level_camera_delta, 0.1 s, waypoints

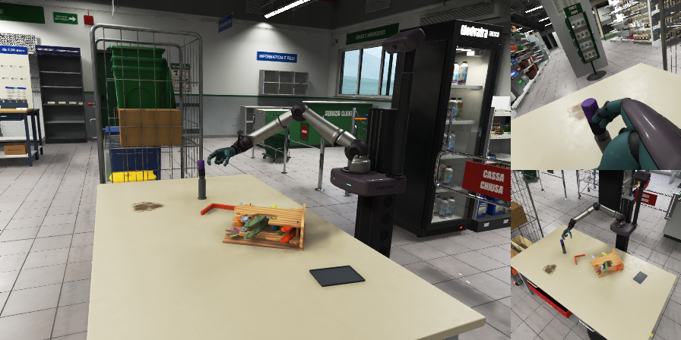R -190 381 1844, -21 55 -81, -97 -5 22, 70, tips 15 5 124, 24 89 125, 6 89 125, -10 40 63, -21 39 57. Base. Camera 573, 1 22 98, 100 -3 0

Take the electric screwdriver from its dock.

R459516514490519499501t500499500i500500500m500500500r500500503l500500503 B500499500
